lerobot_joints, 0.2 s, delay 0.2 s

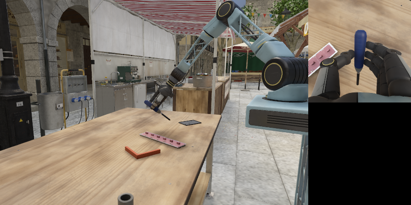R joints 44 45 27 103 45 17 -9, 817 -191 920, 54 29 -79, 49 -87 1, 25, tips 0 -25 175, 30 23 178, 0 23 177, -30 23 177. Torso joints 512. Base. Camera 82 1012 1177, 51 -84 -16, -86 -52 0
{"j1.pos": 43.9, "j2.pos": 45.5, "j3.pos": 26.8, "j4.pos": 103.1, "j5.pos": 44.9, "j6.pos": 17.2, "j7.pos": -8.9, "grip.pos": 16, "thumb_x.pos": 0.0, "thumb_y.pos": -25.4, "thumb_z.pos": 175.4, "index_x.pos": 30.3, "index_y.pos": 23.2, "index_z.pos": 177.8, "middle_x.pos": 0.0, "middle_y.pos": 23.0, "middle_z.pos": 177.5, "ring_x.pos": -30.3, "ring_y.pos": 22.9, "ring_z.pos": 177.4, "t1.pos": 512.1, "forward.pos": 0.0, "left.pos": 0.0, "turn_left.pos": 0.0}

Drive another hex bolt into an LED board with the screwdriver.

{"j1.pos": 49.8, "j2.pos": 49.1, "j3.pos": 33.8, "j4.pos": 101.7, "j5.pos": 40.3, "j6.pos": 30.8, "j7.pos": -23.2, "grip.pos": 7, "thumb_x.pos": 0.0, "thumb_y.pos": -1.2, "thumb_z.pos": 166.1, "index_x.pos": 30.3, "index_y.pos": 9.5, "index_z.pos": 173.2, "middle_x.pos": 0.0, "middle_y.pos": 9.3, "middle_z.pos": 172.5, "ring_x.pos": -30.3, "ring_y.pos": 9.6, "ring_z.pos": 172.5, "t1.pos": 510.8, "forward.pos": 0.0, "left.pos": 0.0, "turn_left.pos": 0.0}
